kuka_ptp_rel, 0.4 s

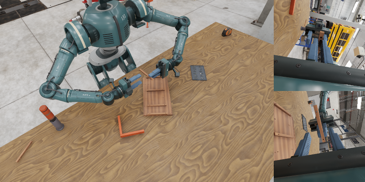R joints 43 56 -68 110 -19 40 -13, 386 -52 169, 0 100 0, 0 0 100, 44. L joints 62 50 -88 104 -3 36 -24, 415 13 172, 0 -100 -1, 0 -1 100, 9. Torso joints 338. Base. Camera 926 -431 851, -54 35 -76, 62 78 -7

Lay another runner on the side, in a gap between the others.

R: PTP_REL {A1 0.31, A2 -0.85, A3 -0.30, A4 0.02, A5 -0.52, A6 -0.82, A7 0.47}
L: PTP_REL {A1 -0.12, A2 -0.30, A3 0.09, A4 -0.12, A5 0.06, A6 -0.06, A7 0.17}
L: GRIP(0.4)
